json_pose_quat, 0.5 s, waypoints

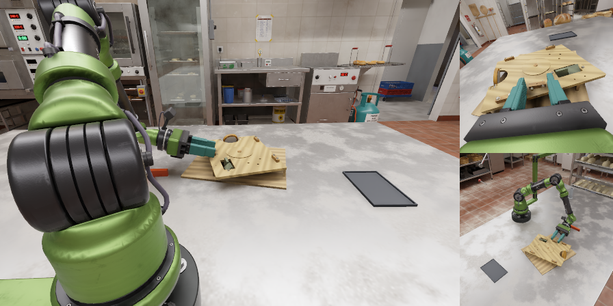R 417 -81 52, 3 -97 -26, -100 -4 0, 42. Camera -174 -122 314, 90 -2 -43, -3 -100 -1
{"arm": {"position": [0.417, -0.081, 0.052], "rotation": [0.423, 0.571, -0.551, 0.438], "gripper": 0.042}}

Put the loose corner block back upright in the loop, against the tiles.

{"arm": {"gripper": 0.035}}
